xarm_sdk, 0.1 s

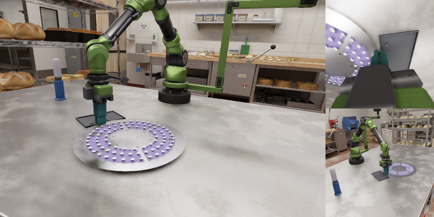R 454 -101 20, 0 0 -100, -38 -92 0, 6. Camera 933 319 263, -88 -36 -30, -39 92 5
arm.set_servo_cartesian([453.7, -101.2, 20.3, -179.9, 0.0, -22.6])
arm.set_gripper_position(56)

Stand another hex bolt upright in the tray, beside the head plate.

arm.set_servo_cartesian([446.0, -97.3, 21.3, -179.9, 0.0, -22.6])
arm.set_gripper_position(51)
